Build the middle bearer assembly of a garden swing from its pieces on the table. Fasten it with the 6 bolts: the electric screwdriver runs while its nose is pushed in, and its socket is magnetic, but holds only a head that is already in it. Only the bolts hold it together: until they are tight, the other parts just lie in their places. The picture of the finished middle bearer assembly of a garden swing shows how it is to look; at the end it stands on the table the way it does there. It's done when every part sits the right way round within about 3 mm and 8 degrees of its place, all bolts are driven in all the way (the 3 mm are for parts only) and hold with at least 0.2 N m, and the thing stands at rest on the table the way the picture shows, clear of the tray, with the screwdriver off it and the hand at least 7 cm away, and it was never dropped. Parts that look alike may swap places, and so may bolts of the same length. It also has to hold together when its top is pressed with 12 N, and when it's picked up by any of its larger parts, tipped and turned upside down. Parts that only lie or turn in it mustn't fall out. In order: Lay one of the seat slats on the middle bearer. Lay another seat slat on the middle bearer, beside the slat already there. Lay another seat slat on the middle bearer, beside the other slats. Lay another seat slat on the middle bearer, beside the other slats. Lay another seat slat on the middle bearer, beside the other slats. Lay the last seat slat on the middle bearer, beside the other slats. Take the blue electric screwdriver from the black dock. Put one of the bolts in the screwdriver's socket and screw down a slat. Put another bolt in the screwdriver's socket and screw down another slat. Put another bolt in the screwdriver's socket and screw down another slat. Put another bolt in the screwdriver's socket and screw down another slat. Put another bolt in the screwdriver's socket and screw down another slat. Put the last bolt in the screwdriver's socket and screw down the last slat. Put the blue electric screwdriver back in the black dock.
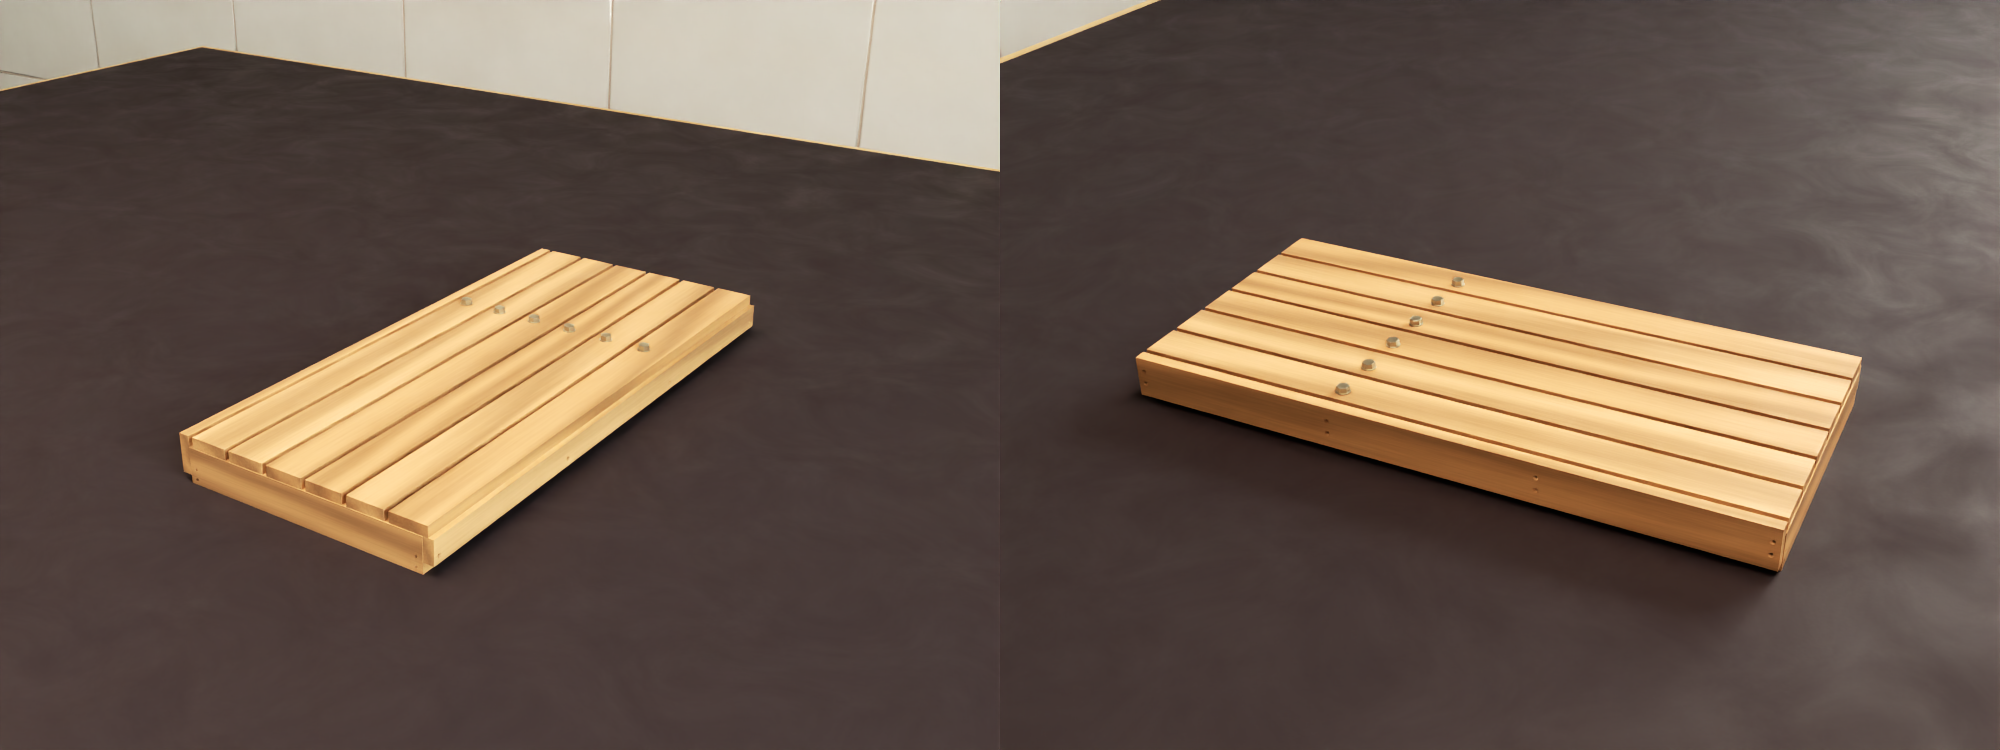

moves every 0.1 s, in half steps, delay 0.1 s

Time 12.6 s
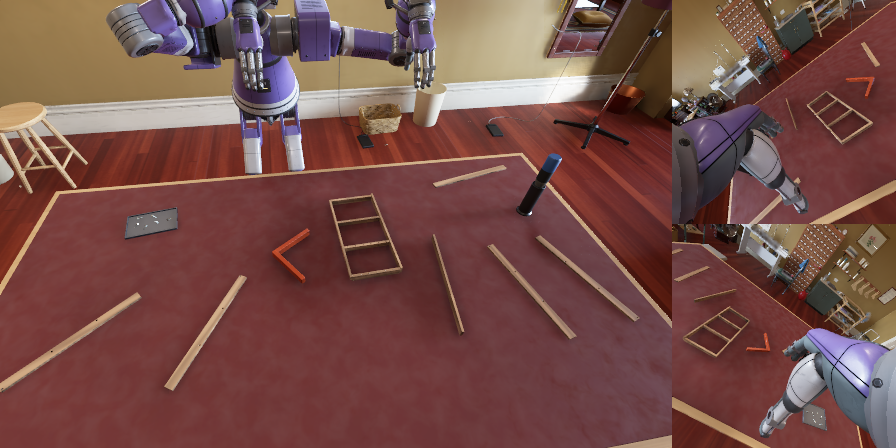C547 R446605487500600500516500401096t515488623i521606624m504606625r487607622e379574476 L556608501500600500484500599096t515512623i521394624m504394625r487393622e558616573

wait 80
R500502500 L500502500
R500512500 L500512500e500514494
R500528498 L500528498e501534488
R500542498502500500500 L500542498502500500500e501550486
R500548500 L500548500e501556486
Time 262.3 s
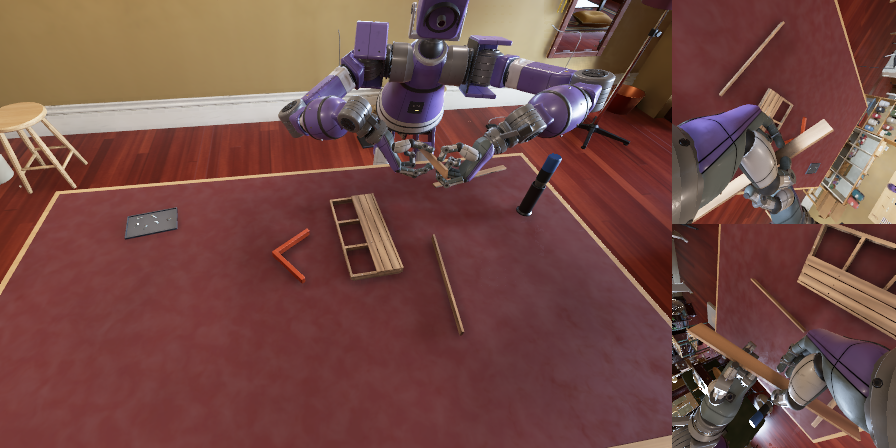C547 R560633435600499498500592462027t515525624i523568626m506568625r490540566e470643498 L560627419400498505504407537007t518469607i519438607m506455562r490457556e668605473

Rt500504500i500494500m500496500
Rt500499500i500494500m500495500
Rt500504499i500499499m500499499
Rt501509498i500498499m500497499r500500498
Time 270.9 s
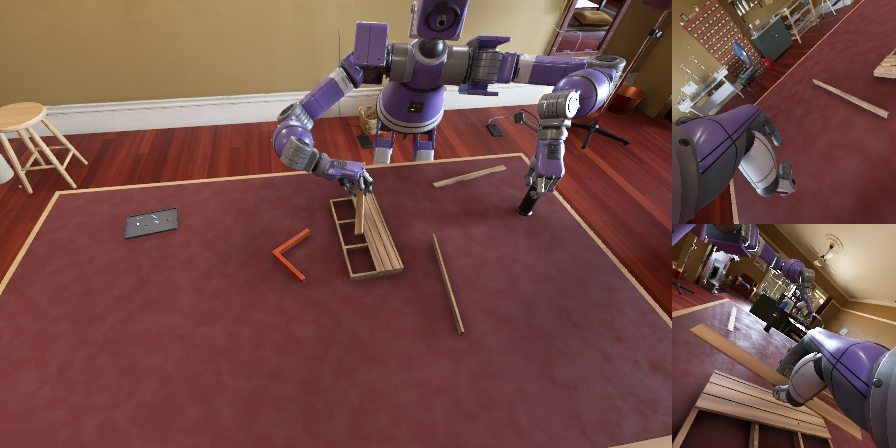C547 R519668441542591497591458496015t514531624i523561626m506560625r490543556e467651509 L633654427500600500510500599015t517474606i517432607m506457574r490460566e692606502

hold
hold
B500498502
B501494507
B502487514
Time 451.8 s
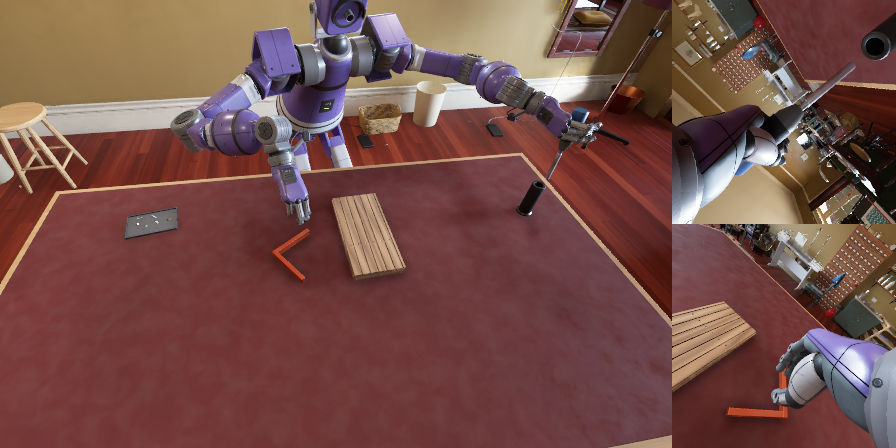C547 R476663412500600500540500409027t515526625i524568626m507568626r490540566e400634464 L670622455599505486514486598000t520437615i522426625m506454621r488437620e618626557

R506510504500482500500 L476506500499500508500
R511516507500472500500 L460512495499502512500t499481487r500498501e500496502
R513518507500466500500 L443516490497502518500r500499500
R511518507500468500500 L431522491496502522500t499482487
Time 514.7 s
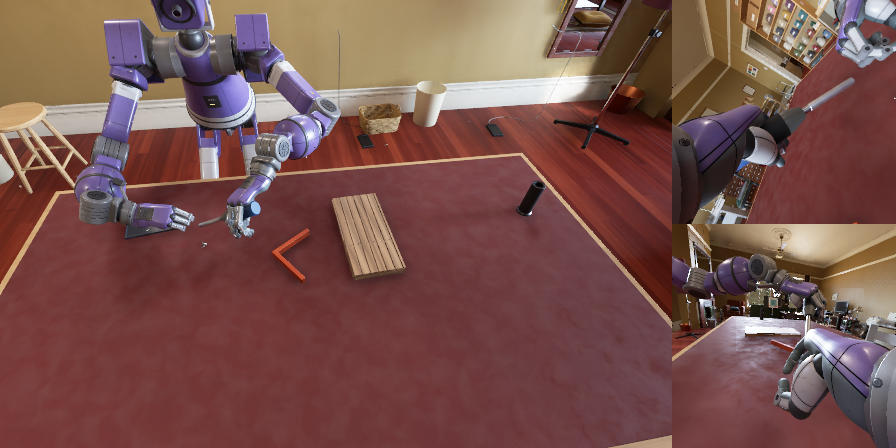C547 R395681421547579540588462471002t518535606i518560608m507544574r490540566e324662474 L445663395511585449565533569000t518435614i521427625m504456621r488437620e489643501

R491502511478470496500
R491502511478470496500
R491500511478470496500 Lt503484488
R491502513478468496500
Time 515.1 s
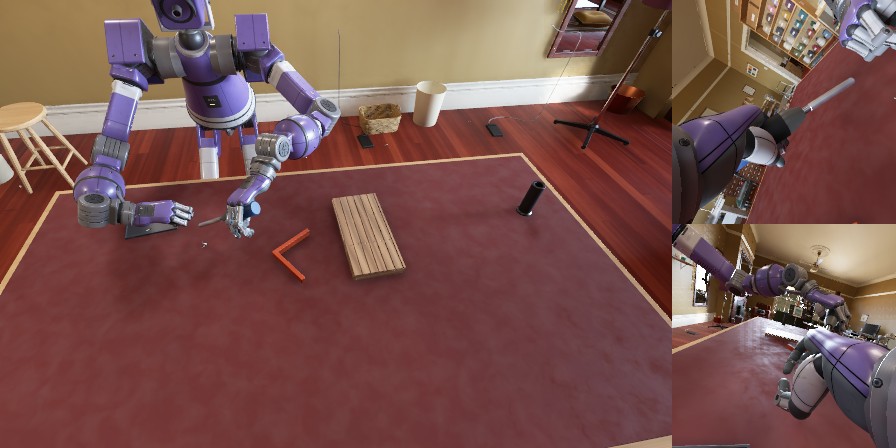C547 R393682423542583536589455498002t518535606i518560608m507544574r490540566e326660471 L445663395511585449565533569000t518435614i521427625m504456621r488437620e489643501

R491504513480468496500
R491502513480468497500 Lt502485489
R491502511480470497500
R491502511480468497500
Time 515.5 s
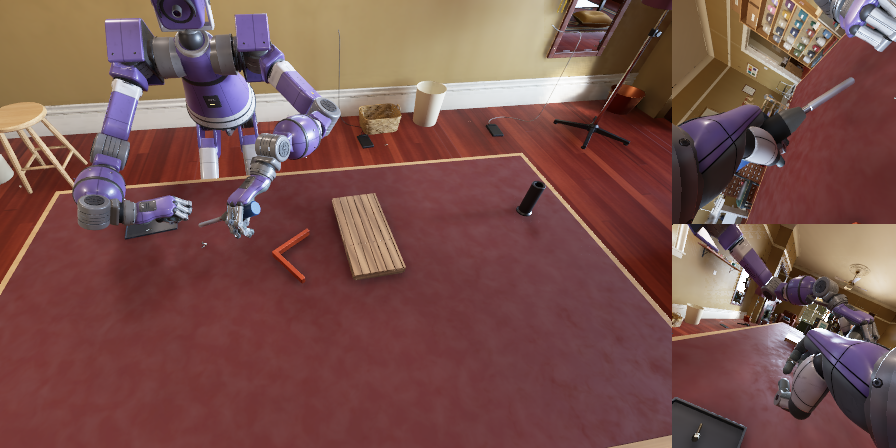C547 R391683426537588531585454527002t518535606i518560608m507544574r490540566e329657469 L445663395511585449565533569000t519435614i521427625m504456621r488437620e489643501

R491502511482466497500
R493504511482466499500
R493504513482468499500
R491502513482468499500e499478488
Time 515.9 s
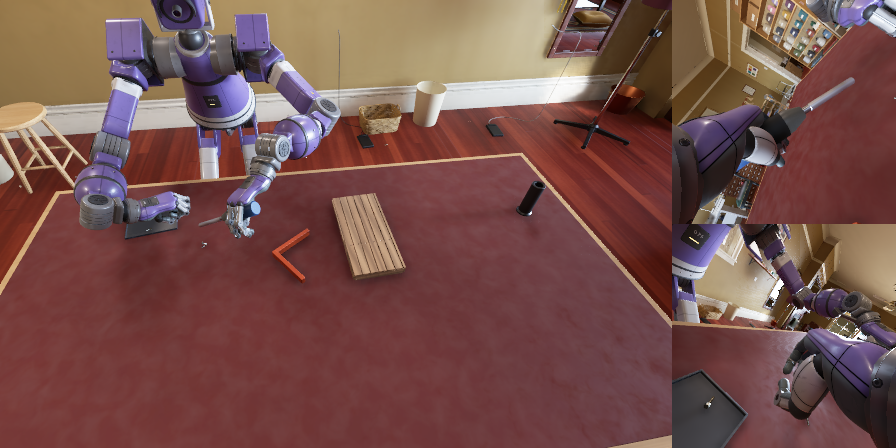C547 R389684428532591526573459554002t518535606i518560608m507544574r490540566e332653466 L445663395511585449565533569000t519435614i521427625m504456621r488437620e489643501

R491502513484466499500e493470484
R491502511484466499500e493470484 Lt502485490
R491502511484466501500e495472486
R491500511484466501500e497468486
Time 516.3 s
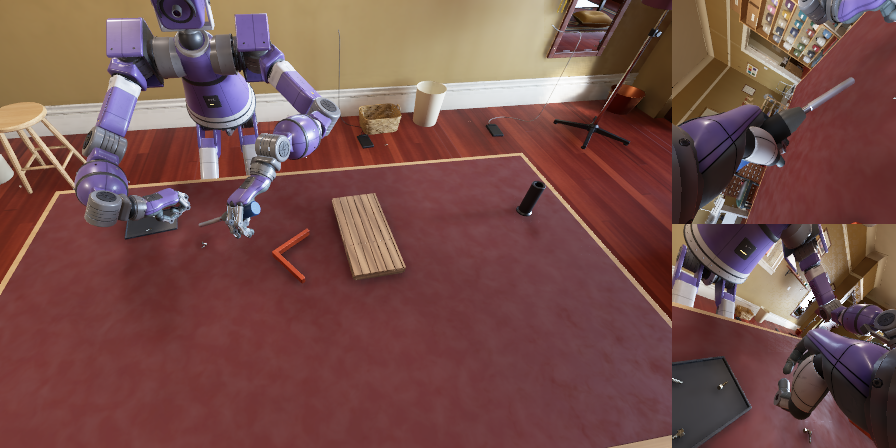C547 R387684430526594521556467576002t518535606i518560608m507544574r490540566e331648463 L445663395511585449565532569000t519435614i521427625m504456621r488437620e489643501

R491502511486466501500e499470488 Lt502484489
R491504511486464501500e501470488
R493506509486466503500e501470488
R493504509488466503500e503470488
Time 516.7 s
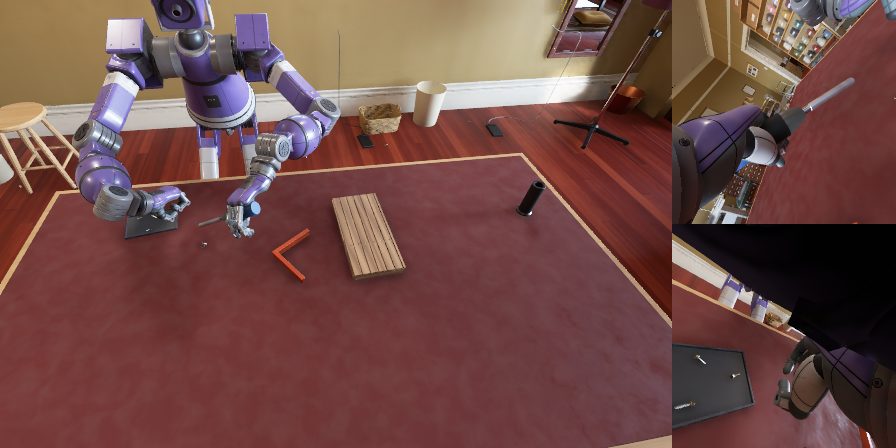C547 R384685433520597516534478592002t518535606i518560608m507544574r490540566e330641461 L445663395511585449565533569000t518435614i521427625m504456621r488437620e489643501

R493506511488464503500e503470490
R493506511488464503500e503468490
R495506510488464503500e505470492
R493508509488464505500e508474493 Li499506500
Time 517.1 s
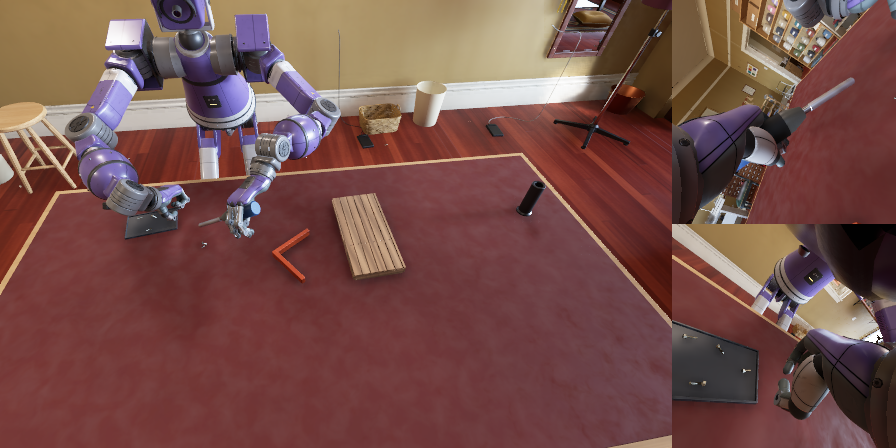C547 R382687435514598511508487599002t518535606i518560608m507544574r490540566e331635458 L445663395511585449565533569000t518435614i521427625m504456621r488437620e489643501

R493508509490466505500e508474493
R491508509490466505500
R493506509490464505500e508482495 Li500507499
R493508511490462507500e512476495
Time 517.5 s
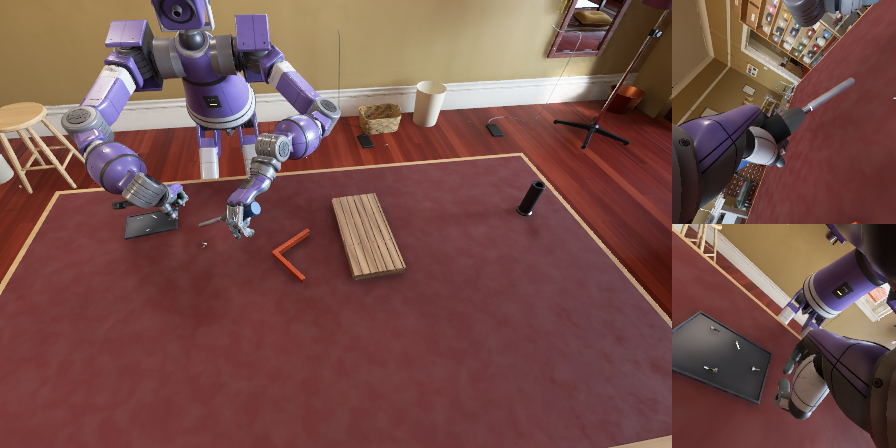C547 R380689436509599506481495598002t518535606i518560608m507544574r490540566e332629457 L445663395511585449565533569000t518435614i521427625m504456621r488437620e489643501

R495506512490464507500
R495506510492468507500
R495506508494472506500e512482495
R496504506496478504500
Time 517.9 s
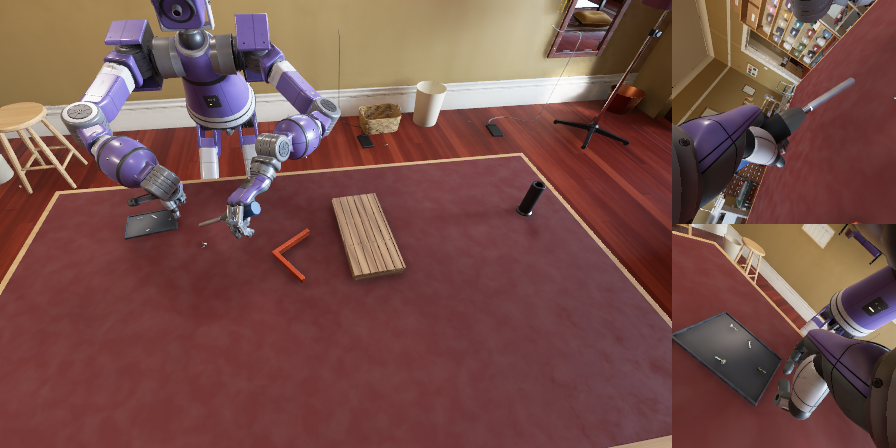C547 R379690438503600501455500589002t518535606i518560608m507544574r490540566e334626456 L445663395511585449565533569000t518435614i521427625m504456621r488437620e489643501

Re506486498
hold
R500500500
hold
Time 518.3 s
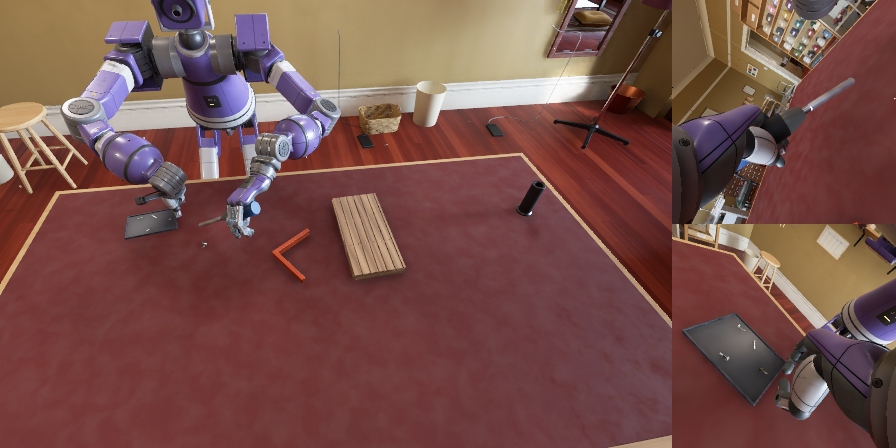C547 R378691439501600499447501585002t518535606i518560608m507544574r490540566e335623456 L445662395511585449565533568000t518435614i521427625m504456621r488437620e489643501

hold
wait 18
R490506499500496502500
R480512497498490502500 Lt502484488
R474516496498488500500
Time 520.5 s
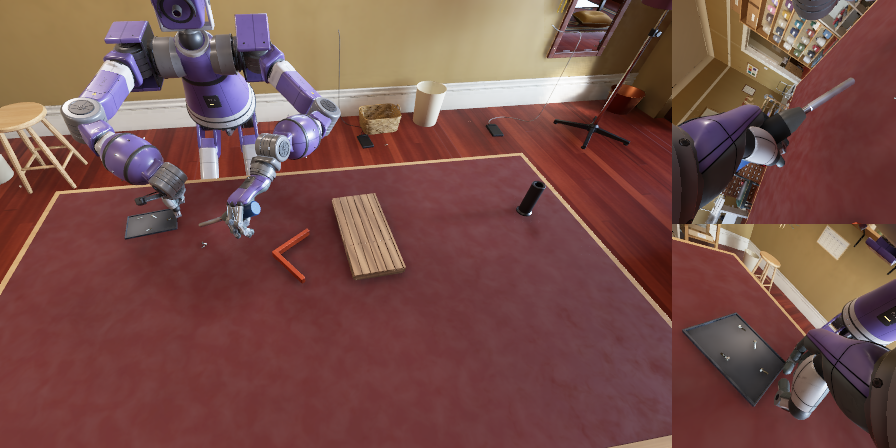C547 R377691439500600500446500584002t518535606i518560608m507544574r490540566e335623456 L445663395511585449565533569000t518435614i521427625m504456621r488437620e489643501

R473518494500488500500 Lm500502500
R482522495500492500500 Lt502485489
R492524499
R498520500 Lm501503498
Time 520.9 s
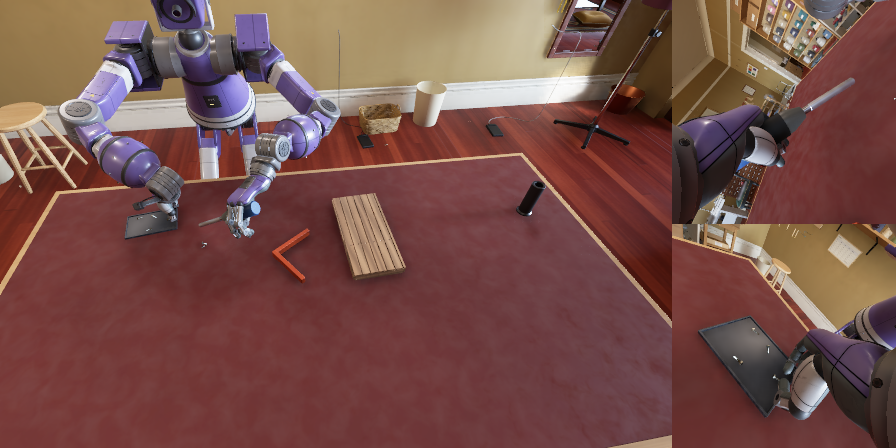C547 R372695438500600499439501579002t518535606i518560608m507544574r490540566e332624456 L445663395511585449565533568000t518435614i521427625m504456622r488437620e489643501

R502514500
R502510500
R500508500 Lt501485490
hold
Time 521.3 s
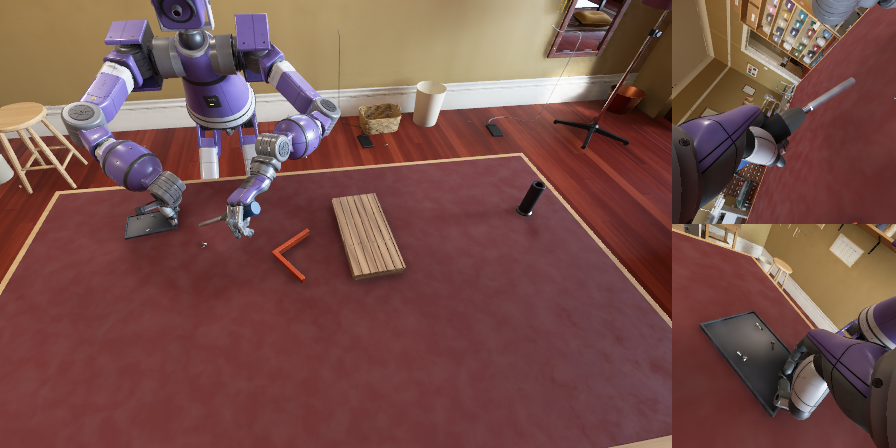C547 R372699438500600499439501579002t518535606i518560607m507544574r490540566e333626456 L445662395511585449565533569000t519435614i521427625m505456621r488437620e489643501

Rt500501500i500500501
hold
Rt500503499i500498500m500500499r500500498 Lt501484489
Rt501505498i501496499m500500497r500500497
Rt501505498i501495499r500500497
Rm500500497r500500497
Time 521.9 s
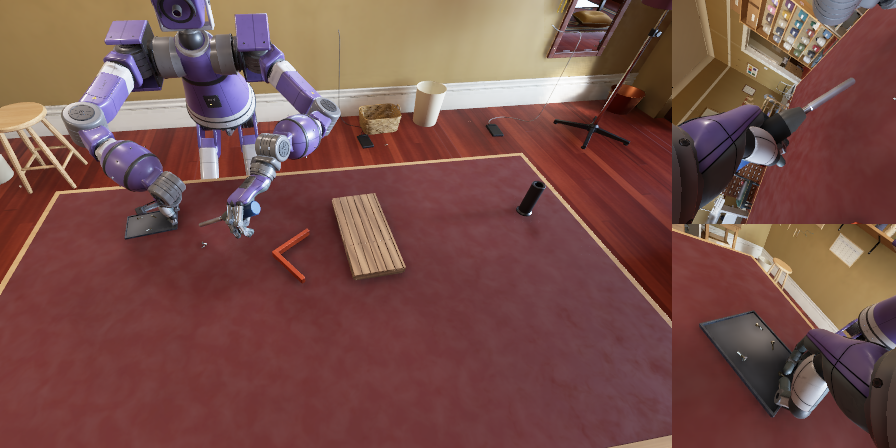C547 R372699438500600499439501579000t518538605i519558606m507544572r490541564e333627456 L445663395511585449565533568000t518435614i521428625m505456621r488437620e489643501

Rt500502499i500498500m500500497r500500497
R500500500m500500497r500500497
Rt500502500m500500497r500500497
Ri500498500m500500497r500501497
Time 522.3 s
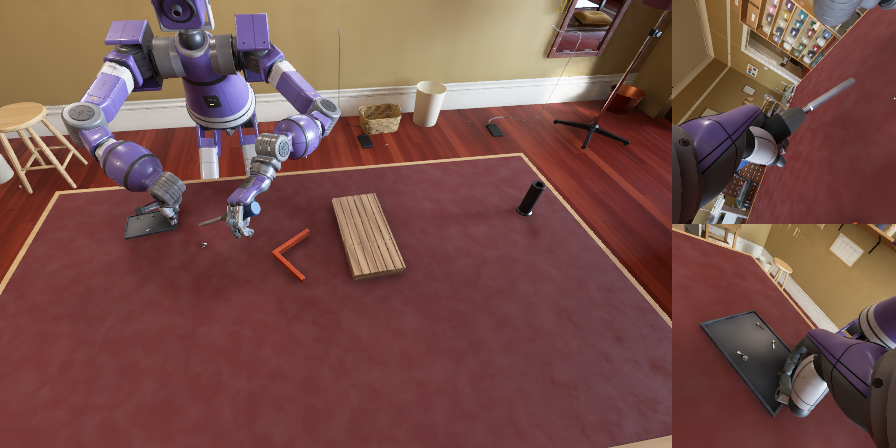C547 R372699438500600499439501579000t518540604i519555605m507544568r490541560e333627456 L445663395511585449565533569000t518435614i521428625m505456621r488437620e489643501

Rt500501501i500499501
Rt500501500r500501500
Rt499499501i499501502
Rt499498501i499502502m500500503r500500503
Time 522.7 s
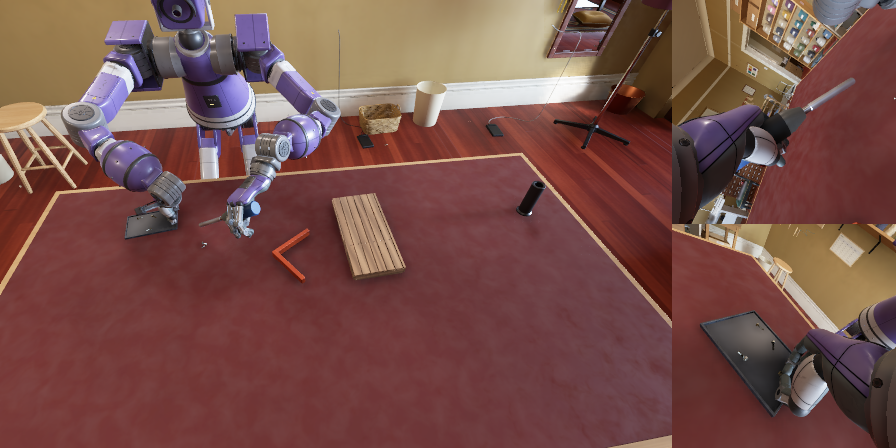C547 R372699438500600499439501579000t518541605i519555606m507544565r490542558e333627456 L445662395511585449565533568000t518435614i521428625m505456621r488437620e489643501

R500506500500500502500m500500505r500499504
R500508500502500502500t500497500m500500505r500499504
Rm499500504r500499503
Rr500500502
